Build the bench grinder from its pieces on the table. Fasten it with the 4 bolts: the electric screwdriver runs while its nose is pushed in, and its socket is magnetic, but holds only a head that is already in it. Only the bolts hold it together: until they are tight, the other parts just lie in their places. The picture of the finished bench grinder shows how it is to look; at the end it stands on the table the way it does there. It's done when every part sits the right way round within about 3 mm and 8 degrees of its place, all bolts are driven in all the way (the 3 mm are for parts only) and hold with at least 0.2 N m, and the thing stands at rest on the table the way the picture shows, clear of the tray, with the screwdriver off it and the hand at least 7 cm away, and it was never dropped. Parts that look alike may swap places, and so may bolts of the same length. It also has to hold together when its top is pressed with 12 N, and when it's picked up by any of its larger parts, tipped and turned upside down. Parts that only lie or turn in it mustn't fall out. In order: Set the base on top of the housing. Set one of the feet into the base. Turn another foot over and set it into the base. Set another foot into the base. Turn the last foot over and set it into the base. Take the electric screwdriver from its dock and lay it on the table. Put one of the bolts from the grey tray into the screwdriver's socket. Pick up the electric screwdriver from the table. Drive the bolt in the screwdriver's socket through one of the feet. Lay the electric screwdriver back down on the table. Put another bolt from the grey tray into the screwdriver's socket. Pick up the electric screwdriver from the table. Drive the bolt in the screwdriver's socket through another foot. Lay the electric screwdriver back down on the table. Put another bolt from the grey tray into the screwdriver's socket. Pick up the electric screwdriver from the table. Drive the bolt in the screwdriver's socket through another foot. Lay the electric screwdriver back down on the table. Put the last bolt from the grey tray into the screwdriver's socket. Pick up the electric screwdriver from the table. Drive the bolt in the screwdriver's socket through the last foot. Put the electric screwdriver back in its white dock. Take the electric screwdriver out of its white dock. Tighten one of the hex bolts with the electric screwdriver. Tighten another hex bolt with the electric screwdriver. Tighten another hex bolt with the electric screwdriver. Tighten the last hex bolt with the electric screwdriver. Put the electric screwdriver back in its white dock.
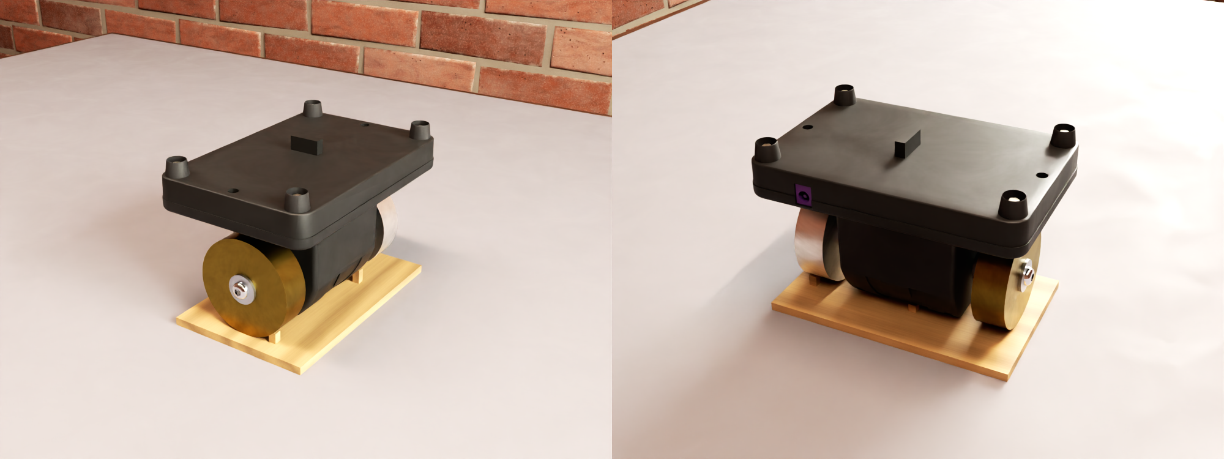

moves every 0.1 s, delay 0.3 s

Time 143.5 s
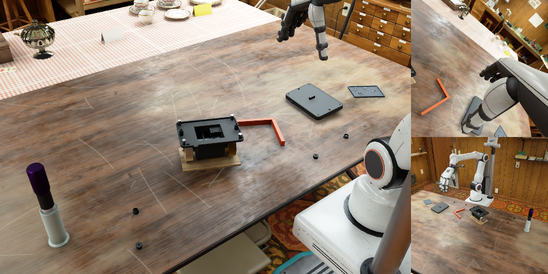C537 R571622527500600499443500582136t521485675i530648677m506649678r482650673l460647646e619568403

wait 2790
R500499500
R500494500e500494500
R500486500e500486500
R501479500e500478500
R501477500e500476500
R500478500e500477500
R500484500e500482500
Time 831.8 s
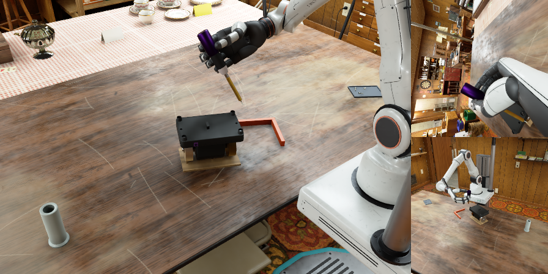C537 R503615508453490413421548537027t521541676i530590678m505589678r483587673l461588655e596551472

R476486480505500517500
R477488480505501516500
R478490481505502514500
R483496485504502511500
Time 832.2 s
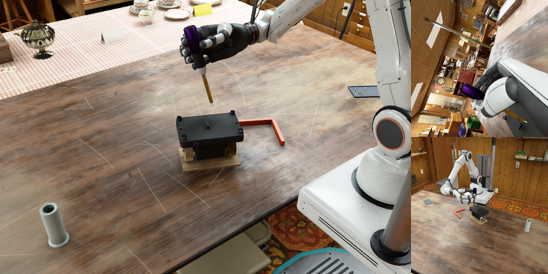C537 R492610500458486410411523539027t521541676i530590678m505589678r483587673l461588655e591552472

R488502488503501509500
R493507493501501505500
R497509497500501502500
R501508499
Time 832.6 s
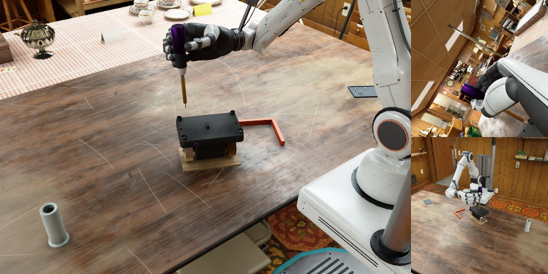C537 R483607493459486410409501541027t521541676i530590678m505589678r483587672l461588655e585554471

R501505500
R501502500
Rr500495498
hold
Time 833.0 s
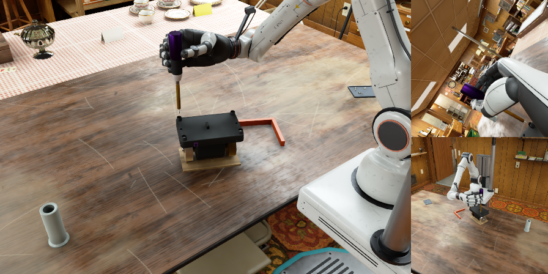C537 R482611492459485410409497542027t521541676i530590678m505589678r483587672l461588655e582556473

hold
hold
hold
Rm501488495
hold
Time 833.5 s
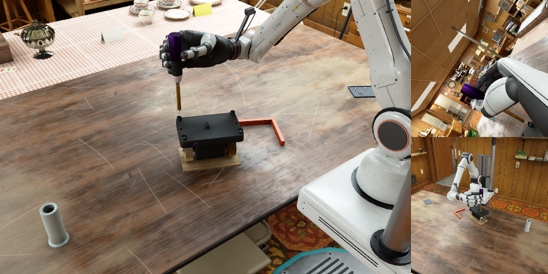C537 R481611492459485410409498542027t521541676i530590678m505589678r482587672l461588655e582556473

hold
hold
hold
hold
hold
Rt502534488
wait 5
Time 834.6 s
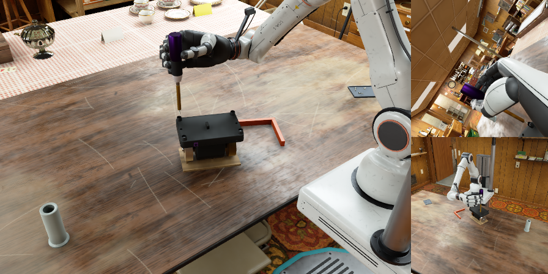C537 R481611492459485410409498542027t521541676i530590678m505589678r482587672l461588655e582556473

hold
hold
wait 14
Rt503533489
hold
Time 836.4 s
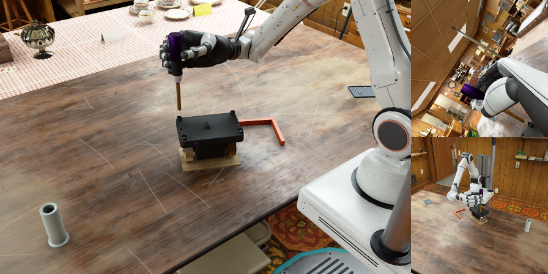C537 R481611492459485410409498542027t521541676i530590678m505589678r482587672l461588655e582556473

hold
Rr500496499
hold
hold
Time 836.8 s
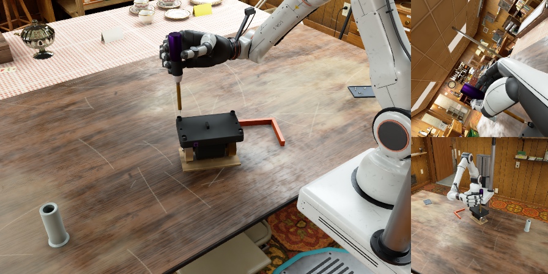C537 R481611492459485410409498542027t522541676i530590678m505589678r482587672l461588655e582556473

hold
hold
Rt502534488
hold
Rr501495498
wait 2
Rr500496499
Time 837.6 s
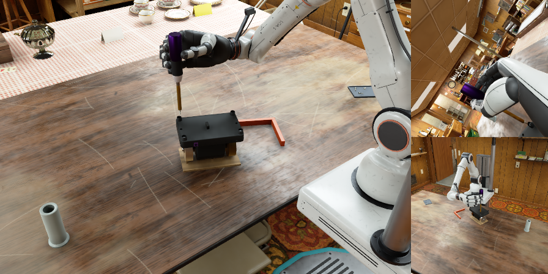C537 R481611492459485410409498542027t522541676i530590678m505589678r482587672l461588655e582556473

hold
hold
hold
hold
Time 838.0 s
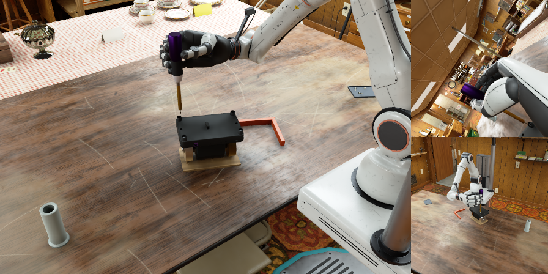C537 R481611492459485410409498542027t522541676i530590678m505589678r483586672l461588655e582556473

hold
hold
hold
hold
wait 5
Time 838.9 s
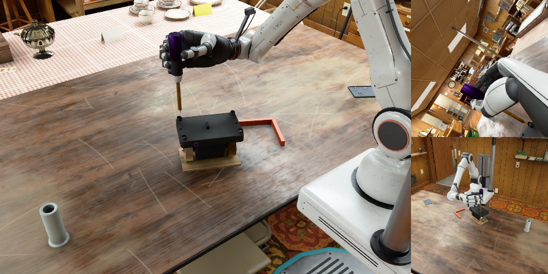C537 R481611492459485410409498542027t522541676i530590678m505589678r482587672l461588655e582556473

R501500499
R502501499500500501500t501533488
R502503499
R501505499500500501500
R501505499
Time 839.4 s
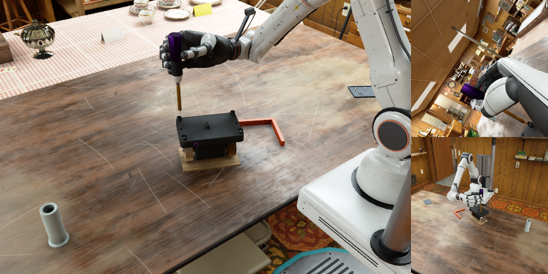C537 R481612492459485410409498542027t522541676i530590678m505589678r482587672l461588655e582556473

R501503499
Rr501495498
hold
R501499500
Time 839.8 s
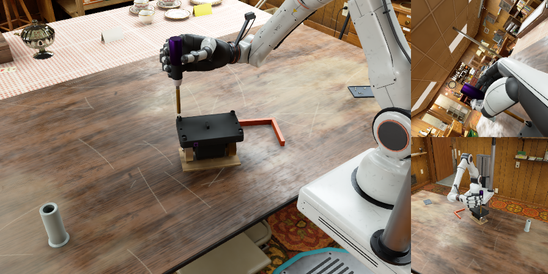C537 R481614491459485410409496542027t521541676i530590678m505589678r482587672l461588655e581558475

Rr500496499
hold
hold
Rr500495498
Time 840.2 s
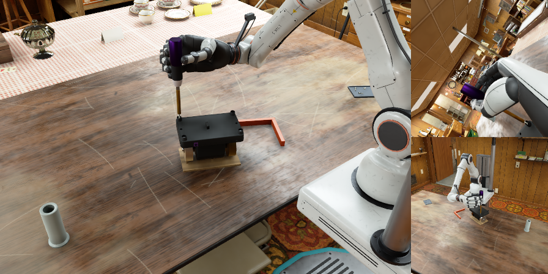C537 R481615491459485410409497542027t521541676i530590678m505589678r483587672l461588655e581558475

hold
Ri499482494
hold
hold
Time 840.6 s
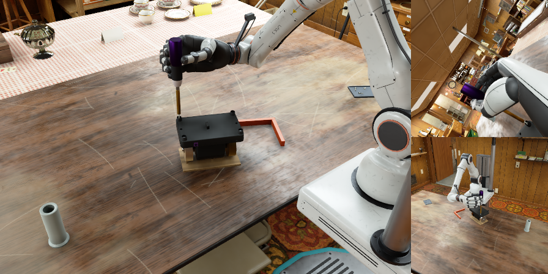C537 R481615491459485410409497542027t521541676i530590678m505589678r482586672l461588655e581558475

hold
hold
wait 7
Rr501496499
hold
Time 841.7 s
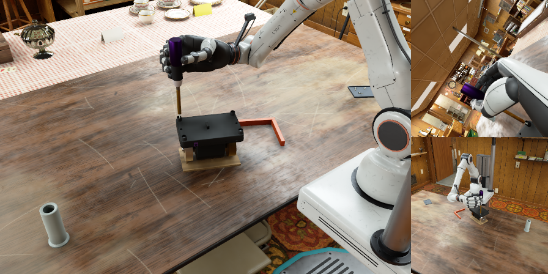C537 R481615491459485410409497542027t521541676i529590678m505589678r482586672l461588655e581558475

hold
Rt501533489
hold
hold
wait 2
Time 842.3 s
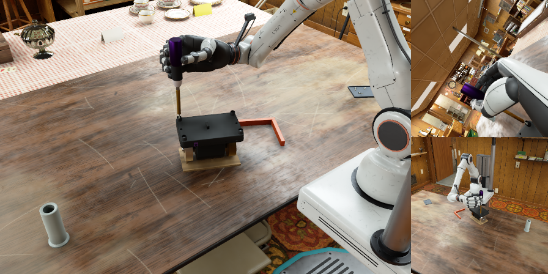C537 R481615491459485410409497542027t521541676i529590678m505589678r483587672l461588655e581558475

hold
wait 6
R500500500
R500503500
R501503499
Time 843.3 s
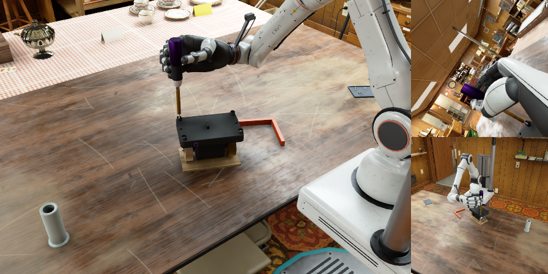C537 R481615491459485410409497542027t521541676i529590678m505589678r483587672l461588655e581558475

hold
hold
hold
R501499500
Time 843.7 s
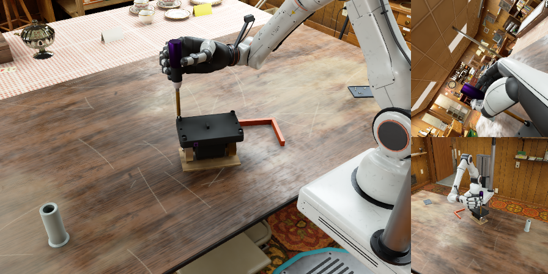C537 R481616491459485410409497542027t521541676i529590678m505589678r483587672l461588655e580559476

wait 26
R502498501
R502499502
R501501501
R501502500
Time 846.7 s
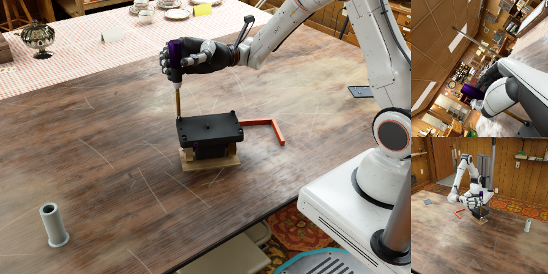C537 R481616491459485410409497542027t521541676i529590678m505589678r483587672l461588655e580559476

Rm501487494
hold
hold
Rm501488495
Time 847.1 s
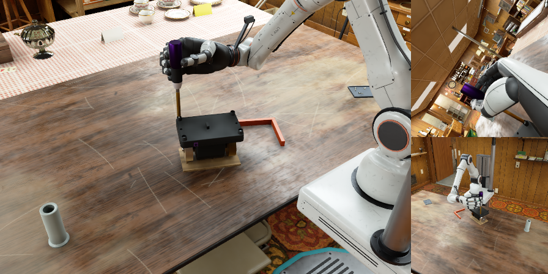C537 R481617492459485410409497542027t521541676i529590678m505589678r483587672l461588655e580559477

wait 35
R501499499
R501501499
R501502499
R501503499
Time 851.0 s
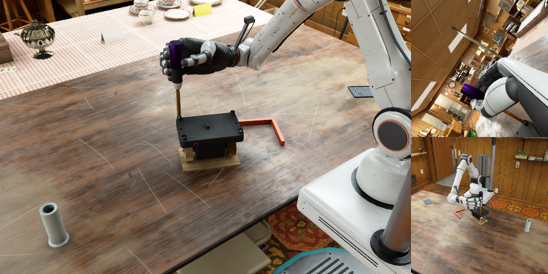C537 R481617492459485410409497542027t521541676i529590678m506589678r483587672l461588655e580559476

R501503499
Rt500533489
R501502499500500500500
R501502499
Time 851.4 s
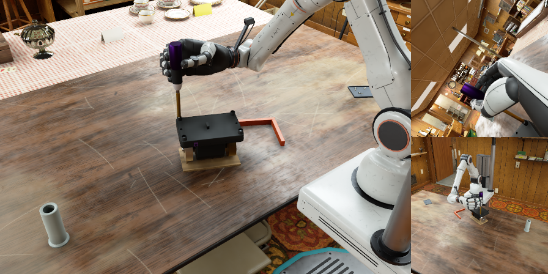C537 R481618492459484410409496542027t522541676i529590678m506589678r483587672l461588655e579560477

R501502499
hold
R501502499
hold
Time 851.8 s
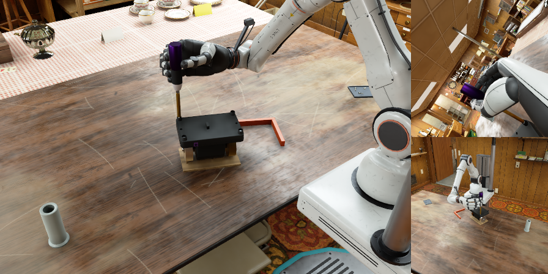C537 R481618492459484410409496542027t522541676i529590678m506588678r483586672l461588655e579560477

hold
R502502499
hold
R501502499
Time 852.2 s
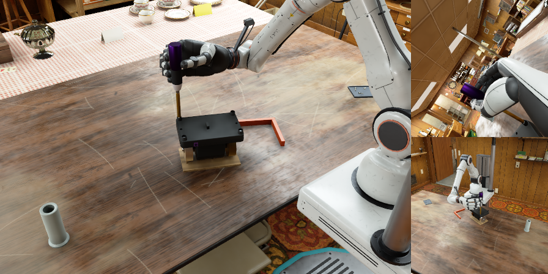C537 R481618492459484410409496542027t522541676i529590678m506588678r483586672l461588655e579560477

hold
R501502499
hold
hold
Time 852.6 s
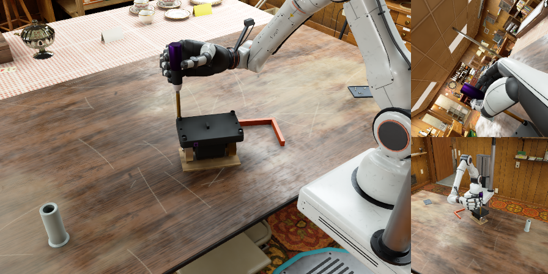C537 R481619492459484410409496542027t522541676i529590678m506588678r483586672l461588655e579560477

R501502499
hold
Rt499533489
hold
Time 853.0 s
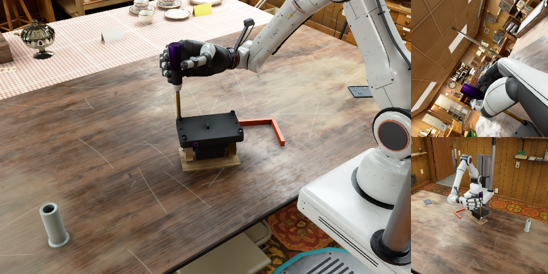C537 R481619492459484410409496542027t522541676i529590678m506588678r483586672l461588655e579560477

hold
hold
hold
hold
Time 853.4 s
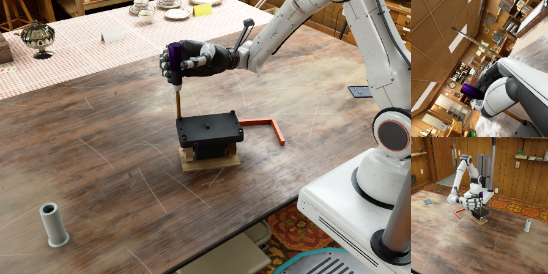C537 R481619492459484410409496542027t522541676i529590678m506588678r483586672l461588655e579560478

hold
hold
hold
hold
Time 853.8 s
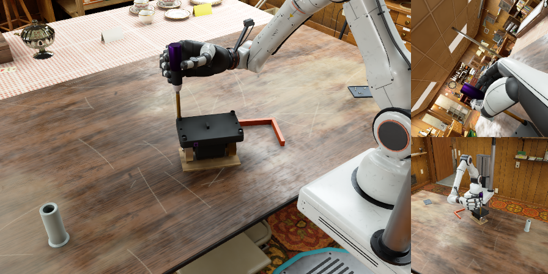C537 R481619492459484410409496542027t522541676i529590678m506588678r483586672l461588655e579560478

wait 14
R502500499
R502499499t498533488
R501496499
R501494499
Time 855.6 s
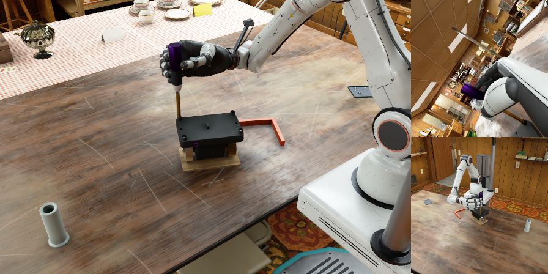C537 R481619492459484410409496542027t522541676i529590678m506588678r483586672l461588655e579560477

R501489499
R502484499
R502486499t500534489r500495498
R501489500
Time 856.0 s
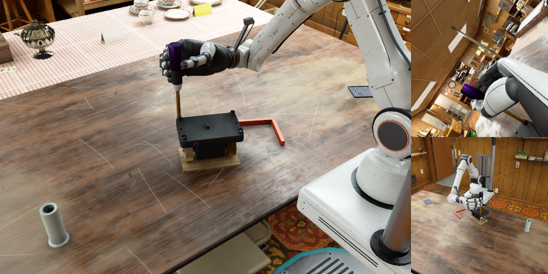C537 R481618492459484410409497542027t521541676i529590678m506589678r483587672l461588655e579560477

R500493500
R501496500
Rt501534488
hold
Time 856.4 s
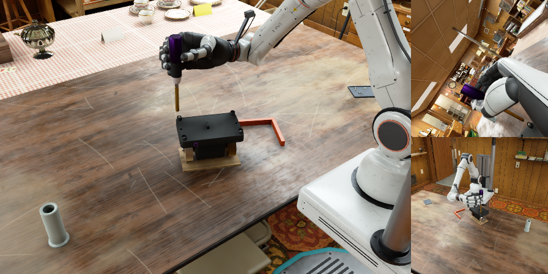C537 R481612492459484410409496542027t520540676i529590677m506588678r482587672l461588655e581557474

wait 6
Rt502534488
hold
hold
hold
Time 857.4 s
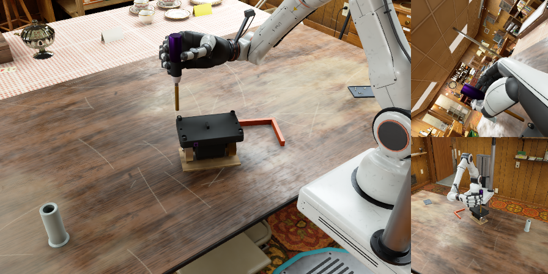C537 R481612492459484410409496542027t520540676i529590677m506589678r482587672l461588655e581557474

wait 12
Rt502534488
hold
hold
hold
hold
hold
Rt503534488
hold
hold
hold
hold
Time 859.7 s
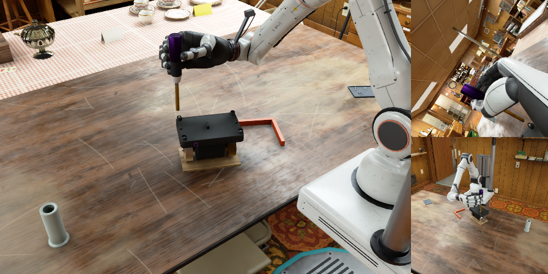C537 R481612492459484410409496542027t521541676i529590677m506588678r482587672l461588655e581557474

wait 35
Rr501496499
hold
hold
hold
hold
hold
hold
hold
hold
hold
hold
hold
hold
hold
hold
hold
hold
hold
hold
hold
hold
hold
hold
hold
hold
hold
hold
hold
hold
hold
hold
hold
hold
Rt503534488
hold
hold
hold
hold
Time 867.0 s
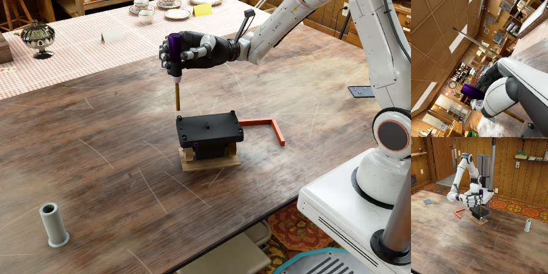C537 R481612492459484410409496542027t521541676i529590677m506588678r483587672l461588655e581557474

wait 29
Ri500483495
hold
hold
hold
hold
hold
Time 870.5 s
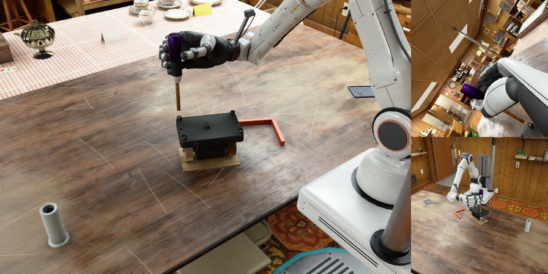C537 R481612492459484410409496542027t522541676i530591678m506589678r483587672l461588655e581557474

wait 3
Ri499482494
R502496500500501500500
R505495502501501499500
R512496505503503498500
R518500510505505497500
R525505514508506496500
R532510518510507495500
R536514520511508494500
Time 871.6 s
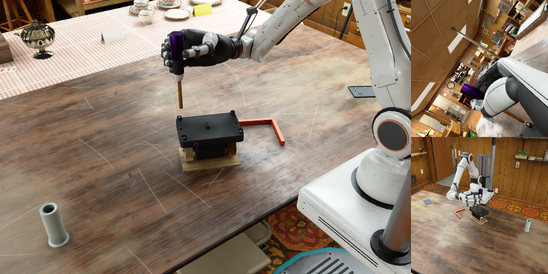C537 R483611493456487411410497544027t522541676i530590678m506589678r483587672l461588655e584555473

R537516521512509493500
R537517521513508493500t502534488
R536517520513507493500
R536517520512507492500
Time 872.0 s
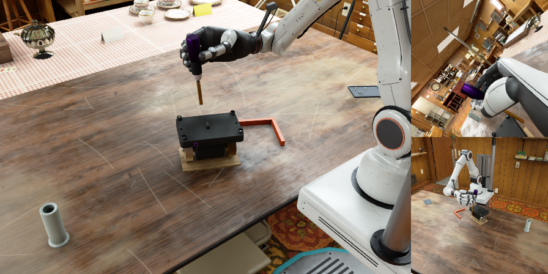C537 R497618502444505417417497556027t522541676i530590678m506589678r483587672l461588655e595550469

R536517520512506492500
R536518520513506492500
R535519520513505491500
R536519520513505490500
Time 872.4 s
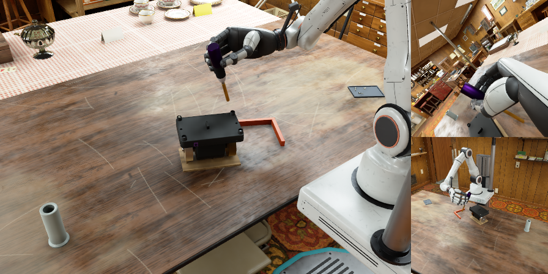C537 R511626511437524426423496564027t522541676i530590678m506589678r483587672l461588655e601547466

R536518520513504490500
R536517520512504490500
R535518520512503490500
R534518520511502490500
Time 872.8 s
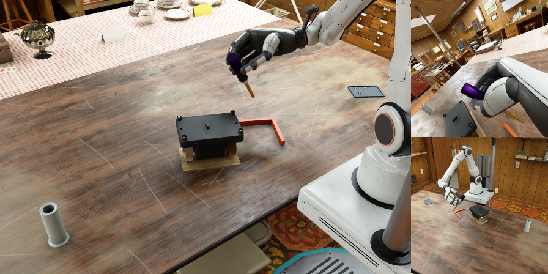C537 R527636521435545439429493570027t522541676i530590678m506589678r483587672l461588655e607545463

R533518521511502489500
R533518521511502488500
R533518521511501488500
R533519522511501488500
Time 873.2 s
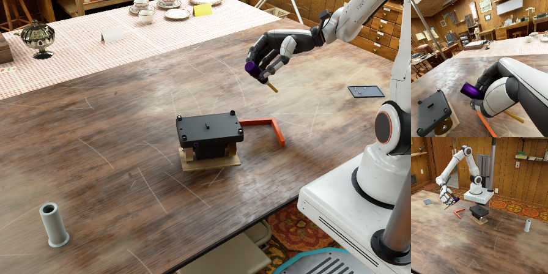C537 R544647532441566453432491573027t522541676i530590678m506589678r483587672l461588655e611545461

R532519521510500488500
R533518521510500488500
R533519521510499488500
R533519520509499487500
